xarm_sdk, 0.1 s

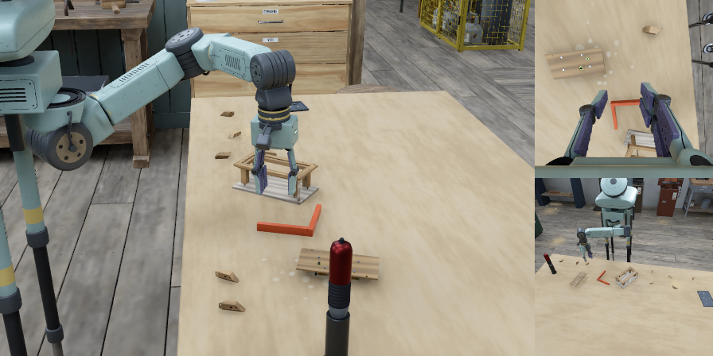R 684 -142 178, 4 5 -100, -92 38 -2, 52. Base. Camera 559 -1406 760, 8 91 -41, 100 -9 0
arm.set_servo_cartesian([684.1, -141.6, 178.4, -179.1, 3.5, -112.6])
arm.set_gripper_position(371)
base.move(0.0, 0.0, 0.0)

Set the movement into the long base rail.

arm.set_servo_cartesian([716.4, -163.5, 150.4, -178.4, 4.4, -95.5])
